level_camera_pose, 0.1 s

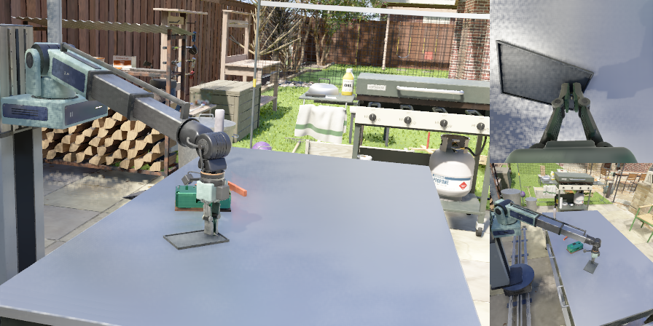R -62 533 1494, 2 100 -1, 61 0 79, 6. Base. Camera 555, 1 23 97, 100 -5 0
R484633624502600499561500579006 B500500500

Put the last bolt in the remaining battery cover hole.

R485628625500600501558499581005
